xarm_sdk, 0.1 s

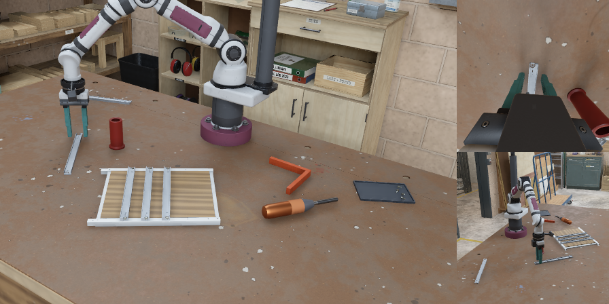R 320 -346 24, 0 1 -100, -64 77 0, 36. Camera 1260 738 690, -77 -44 -46, -52 85 6
arm.set_servo_cartesian([320.5, -346.4, 23.7, 179.8, 0.5, -140.4])
arm.set_gripper_position(381)

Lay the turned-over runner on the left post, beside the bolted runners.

arm.set_servo_cartesian([342.0, -328.6, 43.9, 180.1, 0.1, -140.4])
arm.set_gripper_position(466)
